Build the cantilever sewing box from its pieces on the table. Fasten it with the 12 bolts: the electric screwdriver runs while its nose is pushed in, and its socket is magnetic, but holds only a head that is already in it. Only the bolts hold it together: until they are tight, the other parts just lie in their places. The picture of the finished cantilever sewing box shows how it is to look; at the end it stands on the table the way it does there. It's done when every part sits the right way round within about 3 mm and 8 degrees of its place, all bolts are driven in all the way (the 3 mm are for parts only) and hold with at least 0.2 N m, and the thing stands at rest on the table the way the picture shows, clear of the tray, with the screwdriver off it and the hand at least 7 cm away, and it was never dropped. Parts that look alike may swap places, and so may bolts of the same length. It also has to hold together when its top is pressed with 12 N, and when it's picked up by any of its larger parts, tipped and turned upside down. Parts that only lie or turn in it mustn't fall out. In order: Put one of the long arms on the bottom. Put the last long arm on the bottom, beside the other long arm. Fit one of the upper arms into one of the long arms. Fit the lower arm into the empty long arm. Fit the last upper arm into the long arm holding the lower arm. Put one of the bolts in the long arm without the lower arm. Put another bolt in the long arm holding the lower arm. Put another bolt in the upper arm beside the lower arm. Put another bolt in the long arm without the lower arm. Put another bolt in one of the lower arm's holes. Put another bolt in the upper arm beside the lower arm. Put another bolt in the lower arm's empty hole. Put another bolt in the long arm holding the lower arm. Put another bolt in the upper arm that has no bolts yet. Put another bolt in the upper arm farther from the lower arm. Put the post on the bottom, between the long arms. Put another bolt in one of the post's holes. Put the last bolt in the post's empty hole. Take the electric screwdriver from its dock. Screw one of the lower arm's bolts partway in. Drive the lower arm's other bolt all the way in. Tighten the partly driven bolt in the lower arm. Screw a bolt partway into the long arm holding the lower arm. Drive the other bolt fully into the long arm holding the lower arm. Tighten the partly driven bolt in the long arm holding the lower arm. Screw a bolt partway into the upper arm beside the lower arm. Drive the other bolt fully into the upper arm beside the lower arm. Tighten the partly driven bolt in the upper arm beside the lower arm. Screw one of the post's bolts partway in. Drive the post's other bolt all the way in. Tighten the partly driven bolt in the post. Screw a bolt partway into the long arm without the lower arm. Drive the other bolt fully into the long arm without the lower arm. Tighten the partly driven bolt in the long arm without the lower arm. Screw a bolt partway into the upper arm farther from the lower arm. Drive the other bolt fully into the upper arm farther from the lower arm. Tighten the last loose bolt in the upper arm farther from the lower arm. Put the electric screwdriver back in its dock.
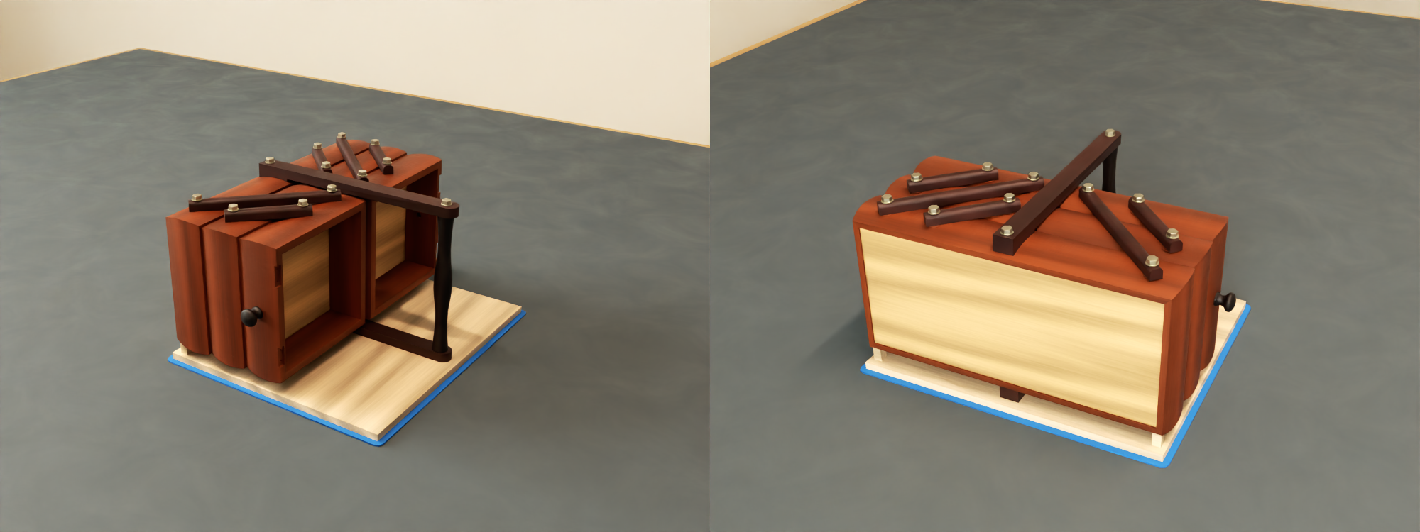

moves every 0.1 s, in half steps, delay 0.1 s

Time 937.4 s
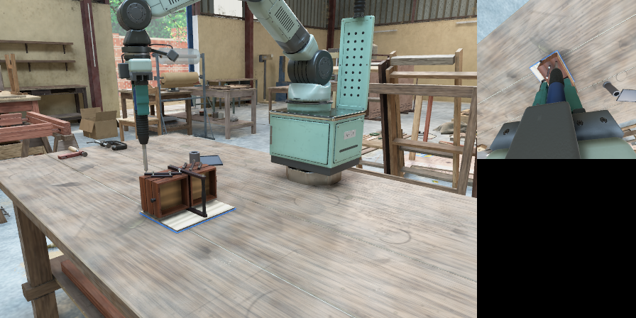C515 R439527474500600500457500590031e508443509

hold
R500498502
R500498502
R499498502
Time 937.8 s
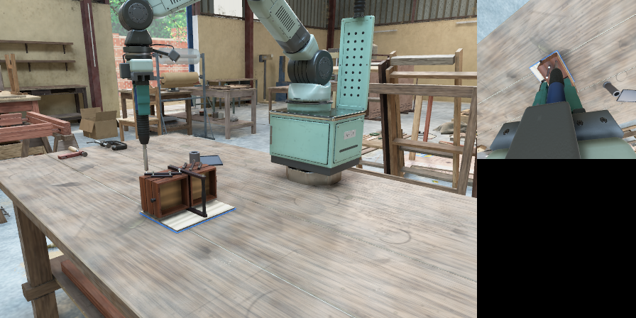C515 R439527474499600500457500590031e508442509

R498500500
R500500498
hold
hold
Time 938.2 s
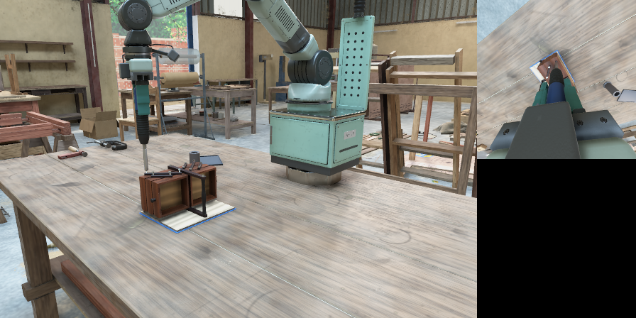C515 R439527474500600500457500590031e508442509

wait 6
R498498499
hold
R500498498
R501498498
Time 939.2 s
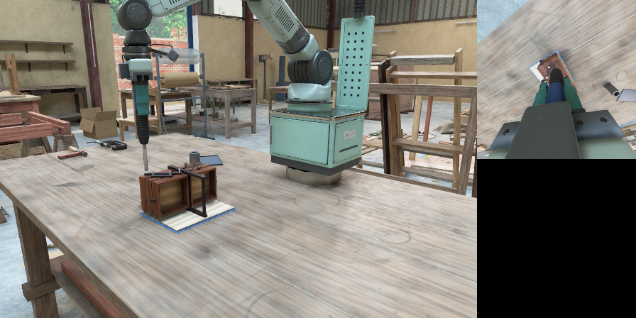C515 R439527474500600500457500590031e508443509

R504498499
hold
R500500502
R501500504
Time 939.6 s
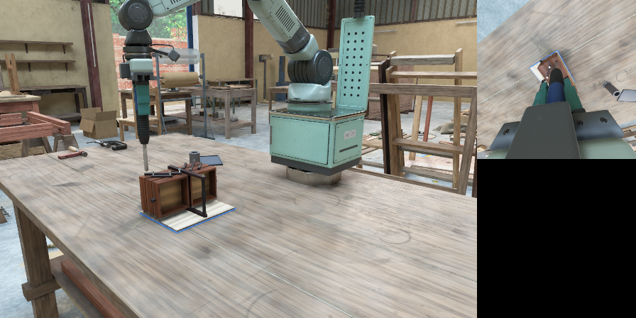C515 R439527474500600500457500590031e508442509

R499500504
R498500500
hold
R498500499
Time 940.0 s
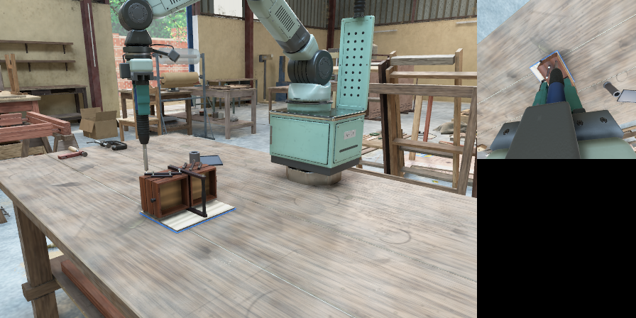C515 R439527474500600499457501590031e508442509

R499500496
hold
R502500500
hold
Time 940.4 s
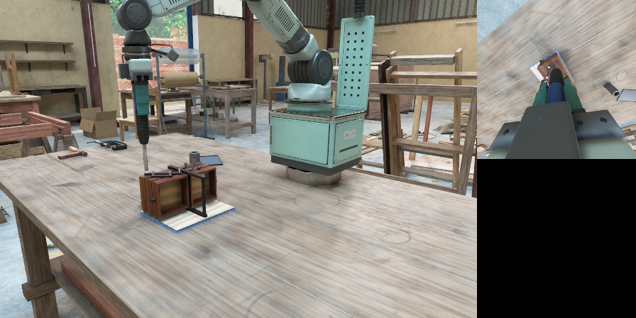C515 R439527474500600500457500590031e508443509

hold
hold
hold
hold
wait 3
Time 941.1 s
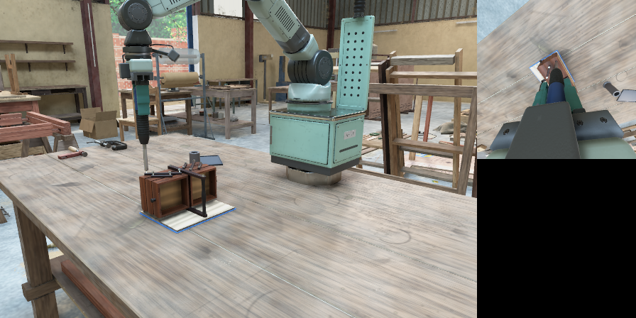C515 R439527474500600500457500590031e508442509

R500502500
R500506500
R500508500
R500510500
hold
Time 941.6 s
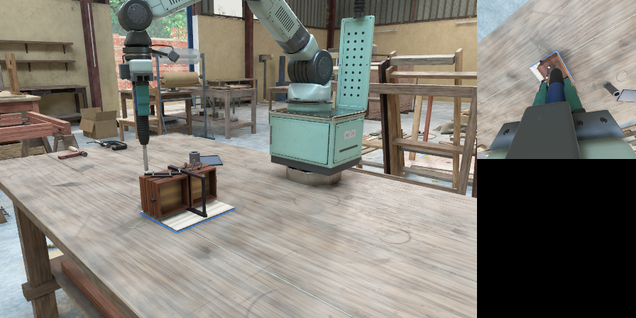C515 R439528474500600500457500590031e508442509

hold
hold
R500508500
hold
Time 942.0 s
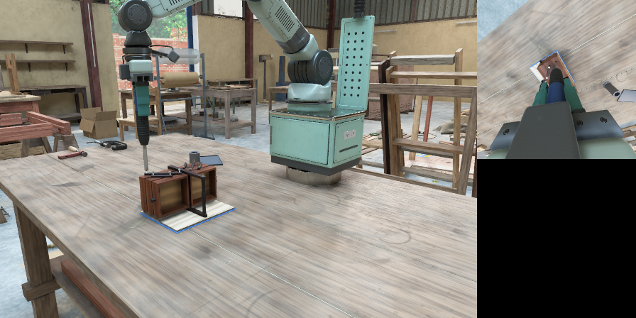C515 R439528474500600500457500590031e508443509

hold
hold
hold
hold
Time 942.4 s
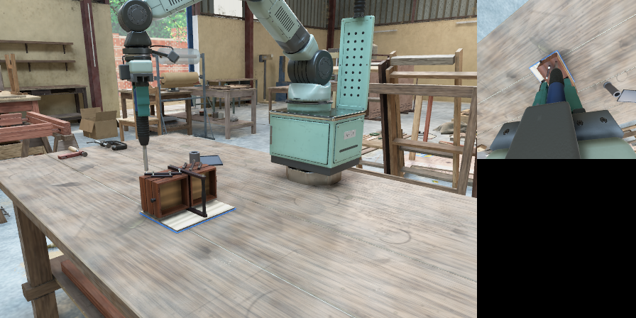C515 R439528474500600500457500590031e508443509

hold
hold
hold
hold
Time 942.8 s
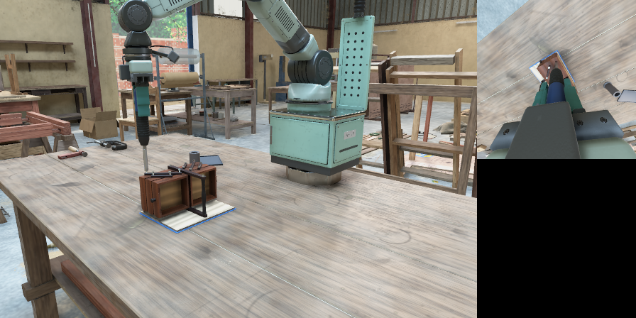C515 R439528474500600500457500590031e508443509

hold
hold
hold
R500502500
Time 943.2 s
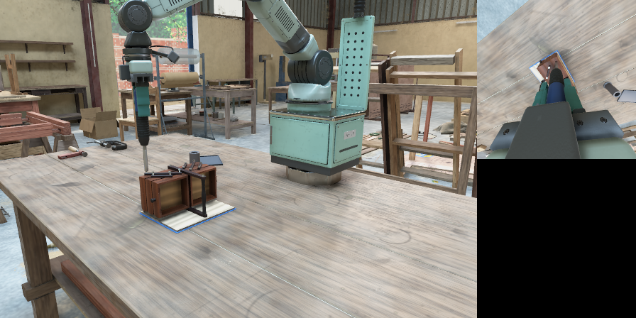C515 R439528474500600500457500590031e508443509

R500498500
hold
hold
hold
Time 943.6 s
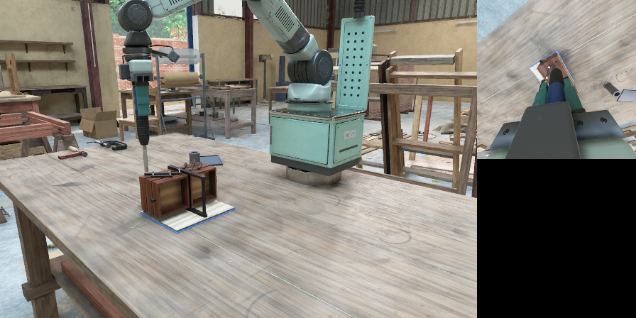C515 R439528474500600500457500590031e508442509

hold
hold
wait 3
R500498500
R500494500
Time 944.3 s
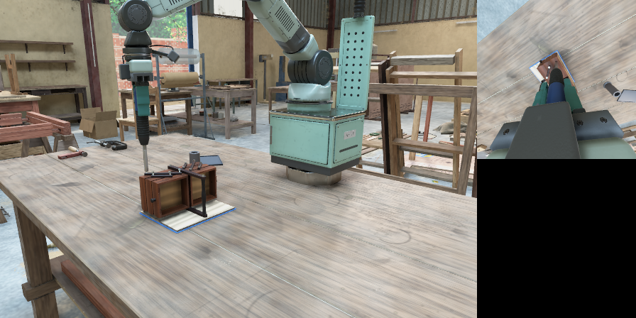C515 R439528474500600500457500590031e508442509

R500492500
R500490500
hold
hold
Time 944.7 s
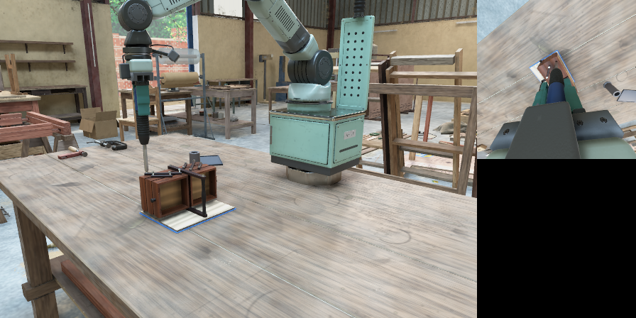C515 R439527474500600499457500590031e508442509

hold
hold
hold
hold
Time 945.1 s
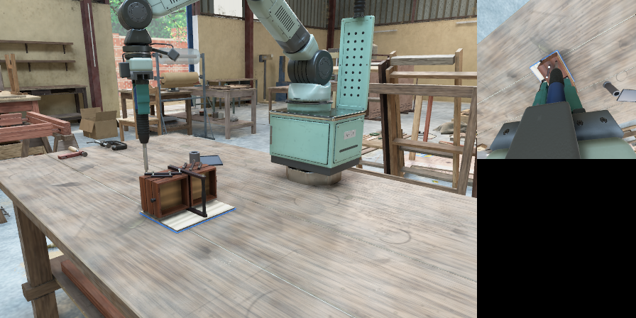C515 R439527474500600499457500590031e508442509

hold
hold
hold
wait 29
R506494499
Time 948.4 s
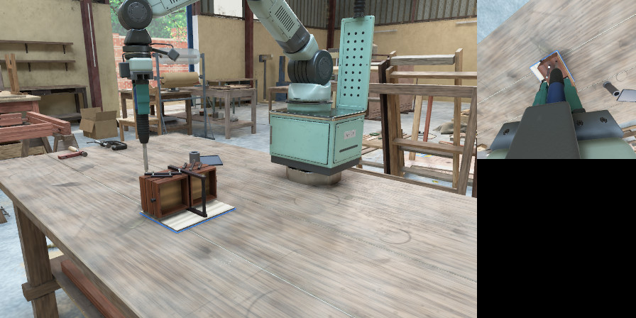C515 R439527474500600499457500590031e508442509

R515488501
R531486501
R548492503
R558496500
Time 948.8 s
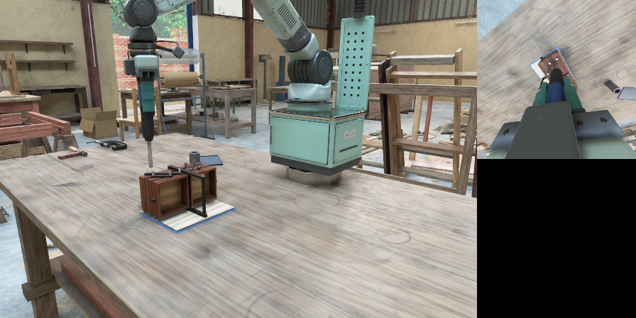C515 R444525474500600499457501590031e511439510

R554496501
R544496502
R535498502
R527498500
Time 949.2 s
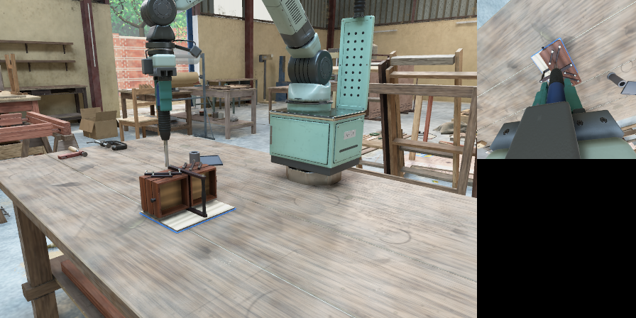C515 R454525475500600499457500590031e518433512

R518498500
R510498500
hold
hold
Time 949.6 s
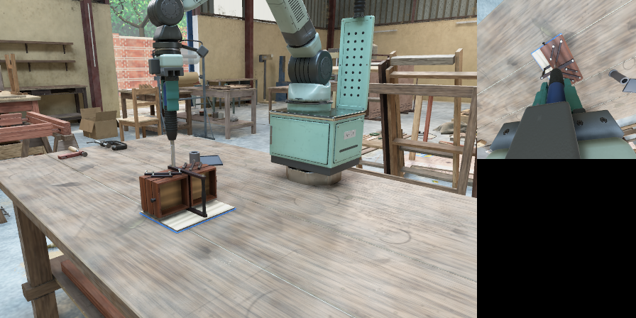C515 R458525474500600499457500590031e521431512

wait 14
R504498499
R506500501
R508500500
R508500500
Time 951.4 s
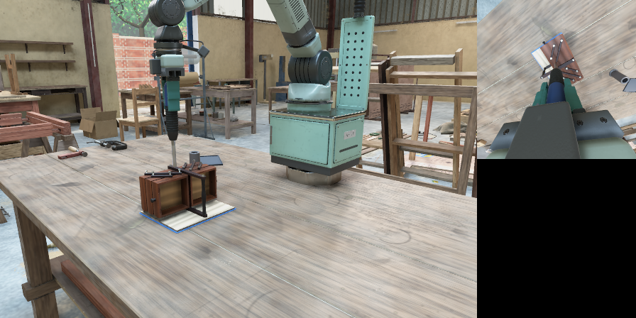C515 R458525474500600500457500590031e521430512

R508498500
R508500500
R508500500
R506500501
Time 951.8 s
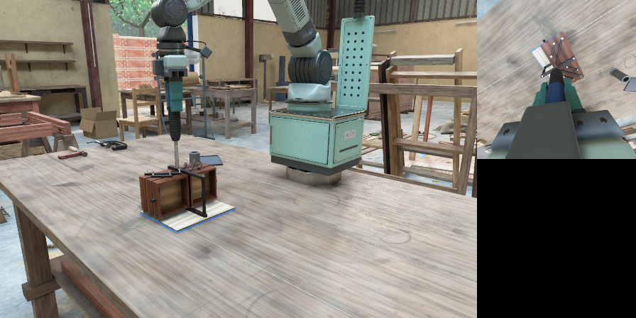C515 R460525474500600500457500590031e522430512

hold
R502500500
hold
R500502500
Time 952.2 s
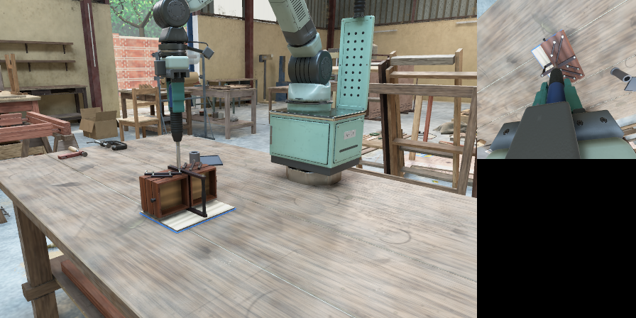C515 R461526474500600500457500590031e523429512

R500502500
R500502500
R500500500
R500502500
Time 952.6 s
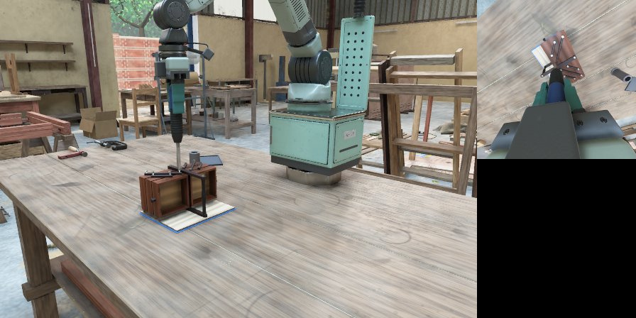C515 R461527474500600500457500590031e523430512

hold
hold
R500500500
R500502500
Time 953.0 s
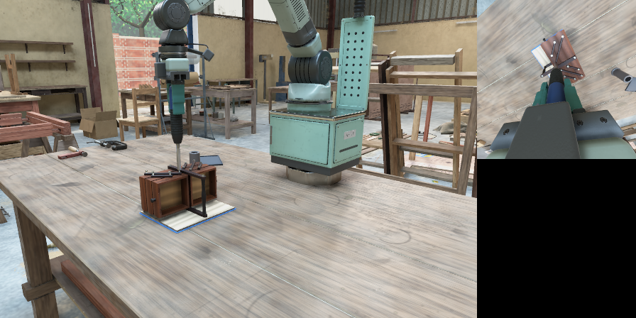C515 R461527474500600500457500590031e522430512

R500498500
hold
hold
hold
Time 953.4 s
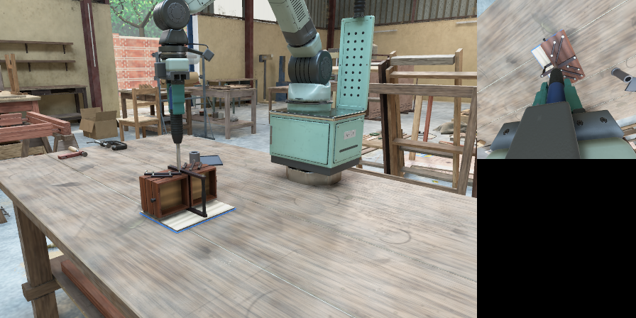C515 R461527474500600500457500590031e522430512

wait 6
R500500502
hold
hold
R500500500
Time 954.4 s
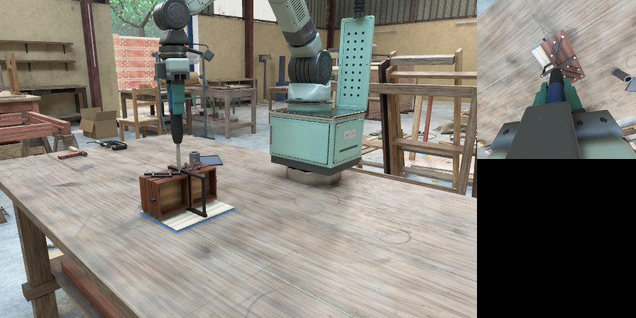C515 R461527475500600499457501590031e522430512

hold
hold
hold
hold
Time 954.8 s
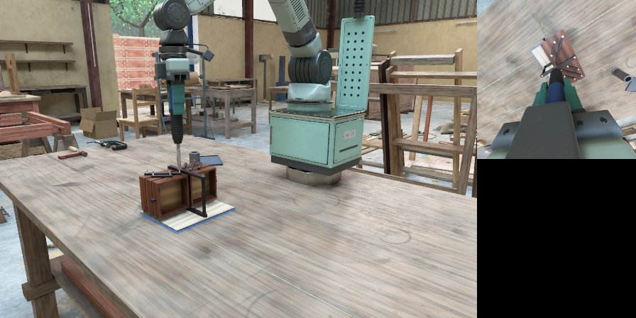C515 R461527474500600499457501590031e522430512

hold
R500502500
R500506500
R500508500
R500510500
hold
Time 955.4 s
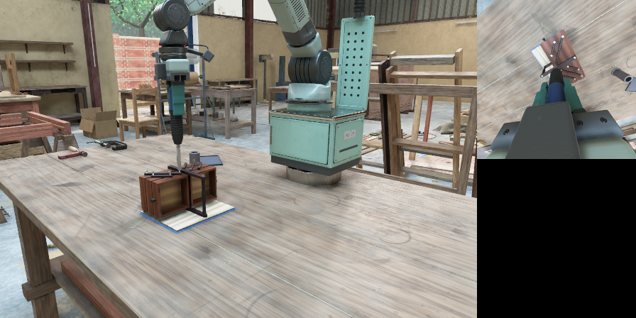C515 R461528474500600499457500590031e522430512

R500508500
hold
R500508500
hold
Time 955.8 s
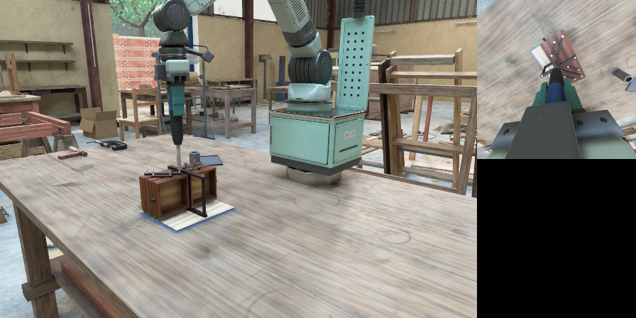C515 R461528474500600500457500590031e522430512

hold
hold
hold
hold
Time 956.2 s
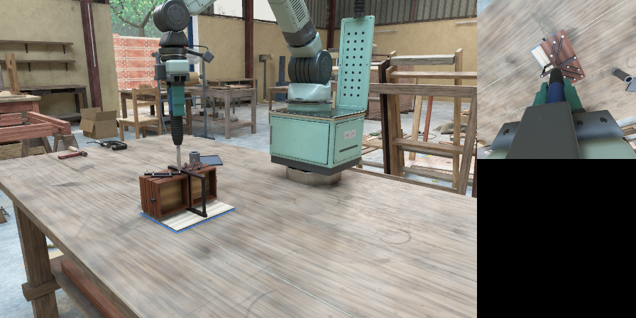C515 R461528474500600500457500590031e522430512

hold
hold
hold
hold
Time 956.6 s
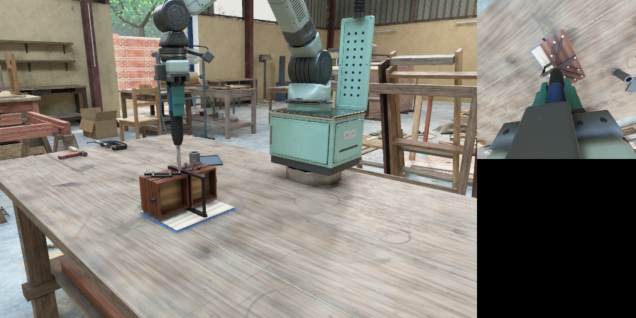C515 R461528474500600500457500590031e522430512

hold
hold
hold
R500502500
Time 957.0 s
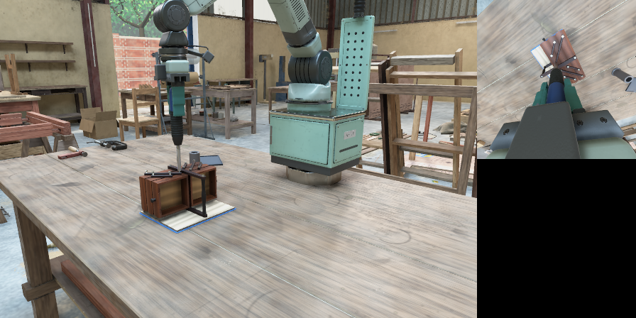C515 R461528474500600500457500590031e522430512

R500500500
R500498500
hold
hold
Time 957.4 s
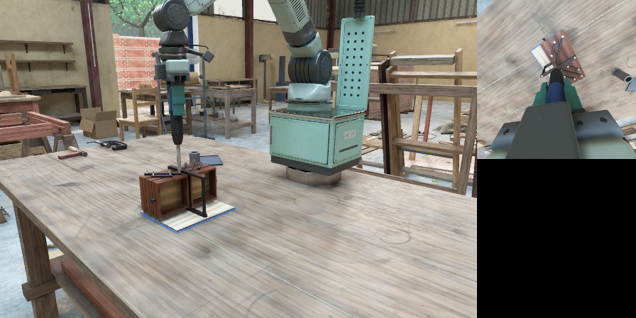C515 R461528474500600500457500590031e522430512

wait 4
R500502500
R500504500
R500506500
R500508500
R500510500
hold
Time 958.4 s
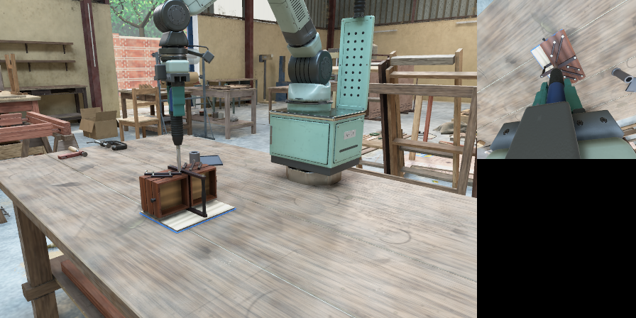C515 R461528474500600500457500590031e522430512

hold
hold
hold
R502508500
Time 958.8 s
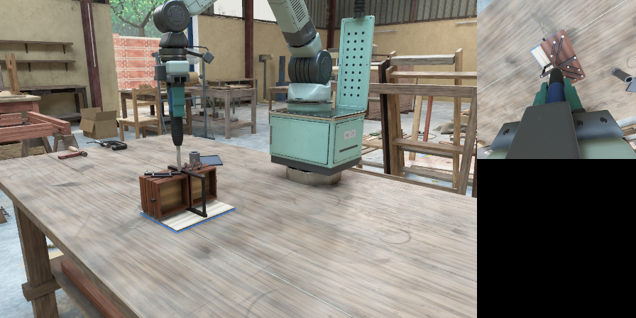C515 R461529474500600500457500590031e522430512

hold
hold
hold
hold
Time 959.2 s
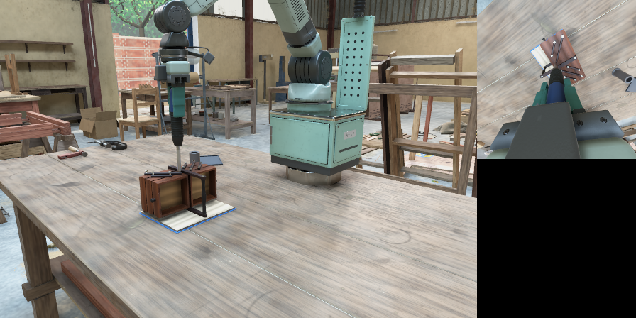C515 R461529474500600500457500590031e522430512

hold
R500508500
hold
hold
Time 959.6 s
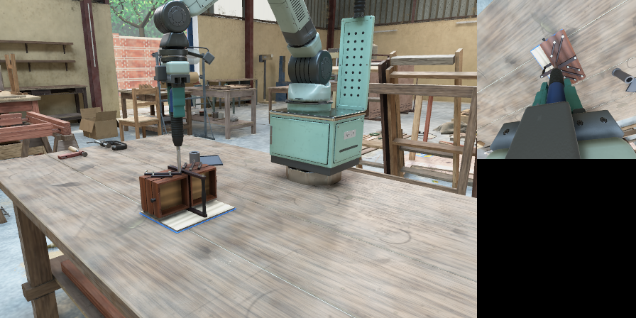C515 R461529474500600500457500590031e522430512

hold
hold
R500508500
hold
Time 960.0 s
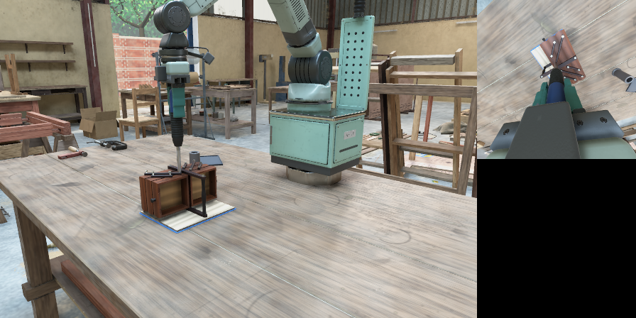C515 R461529474500600500457500590031e522430512

hold
hold
hold
hold
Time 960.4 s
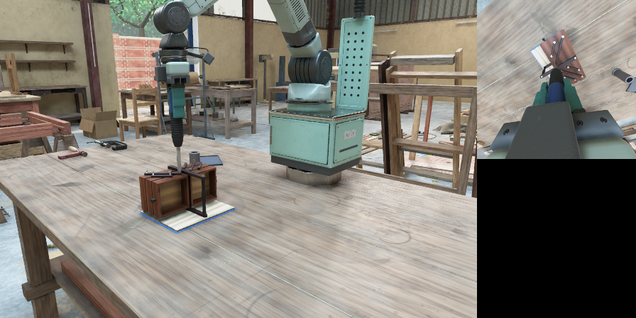C515 R461529474500600500457500590031e522431512

hold
R500508500
hold
hold
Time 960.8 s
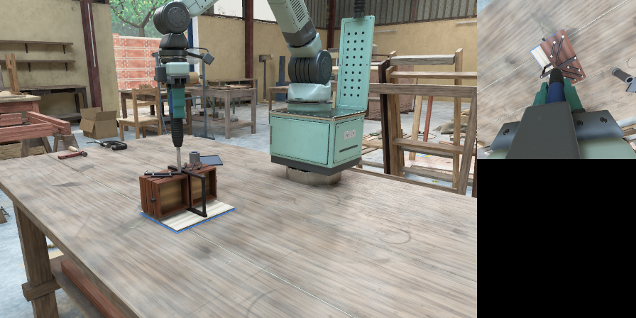C515 R461529474500600500457500590031e522431511

hold
hold
hold
hold
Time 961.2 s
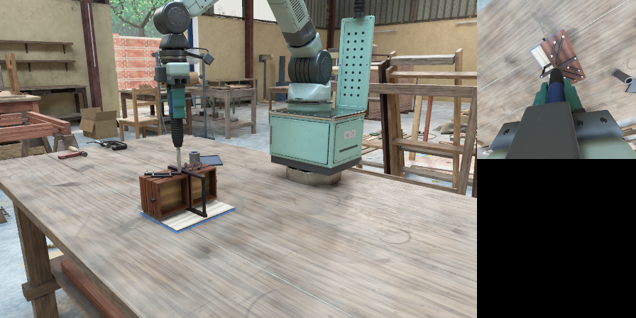C515 R461529474500600500456500590031e522431511

hold
R500502500
R500496500
R500496500
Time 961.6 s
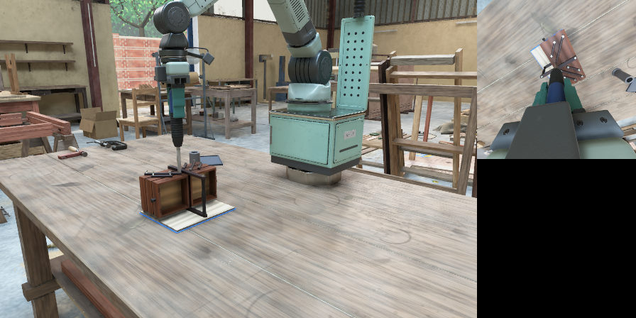C515 R461529474500600500457500590031e522431512

hold
hold
hold
hold
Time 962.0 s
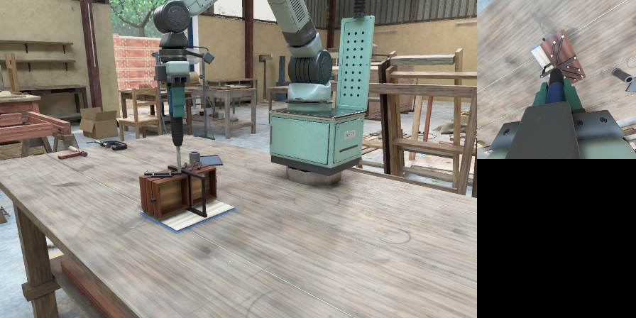C515 R461529474500600500457500590031e522430512

hold
hold
R500498500
R500496500
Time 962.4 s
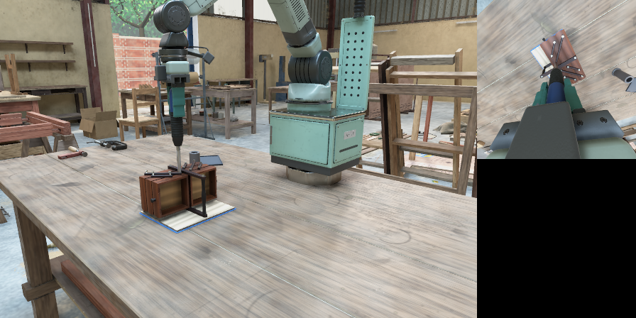C515 R461529474500600500457500590031e522430512

R500494500
R500492500
hold
hold
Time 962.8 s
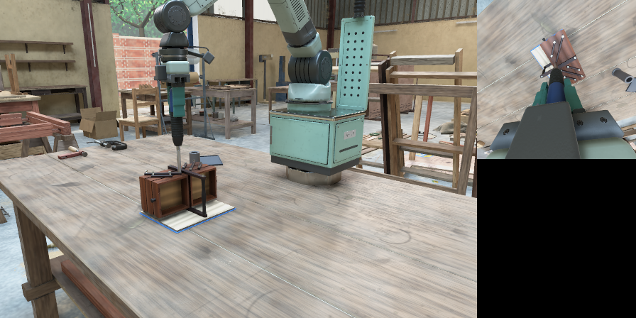C515 R461528474500600500457500590031e522430512

hold
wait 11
R498494500
R494486499
R484480500
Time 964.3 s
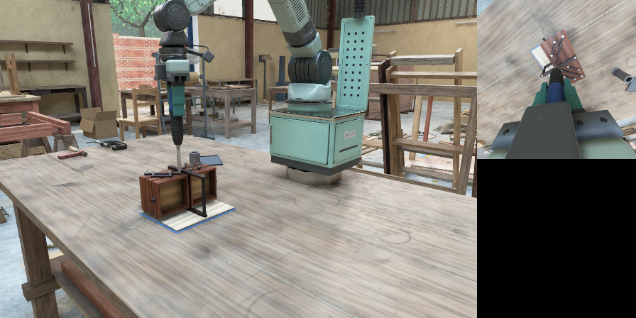C515 R461528474500600500457500590031e522430512

R463486499
R444492499
R438498500
R442498500
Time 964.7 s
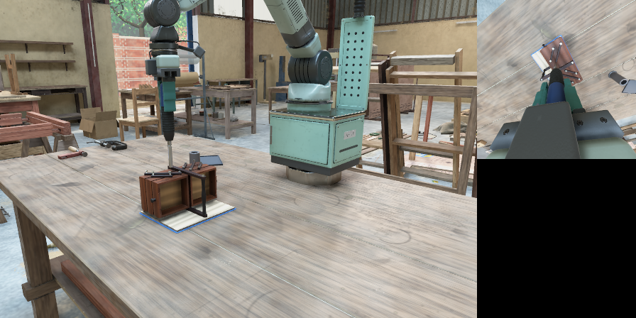C515 R454525474500600500457500590031e518433511

R448500498
R454500499
R463500501
R473502500
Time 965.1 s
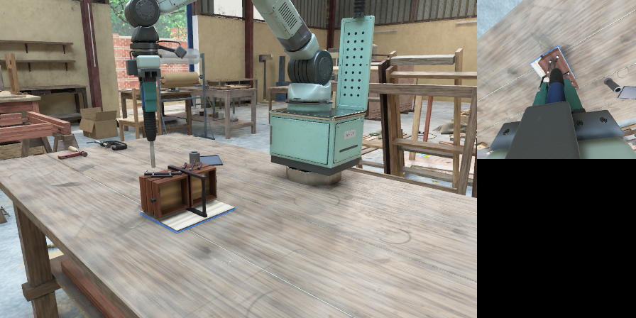C515 R443525474500600500457500590031e511439510

R485504499
R496508499
R500506498
R500506498
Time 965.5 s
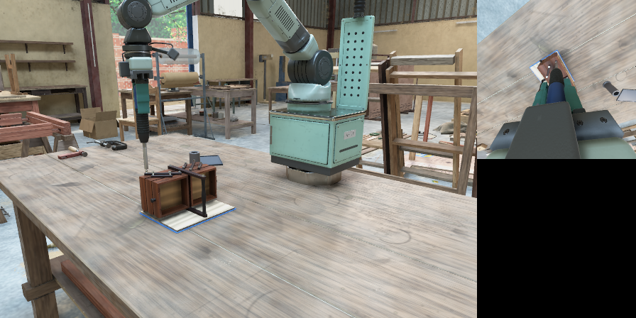C515 R439526474500600499457500590031e508442510

hold
hold
hold
hold
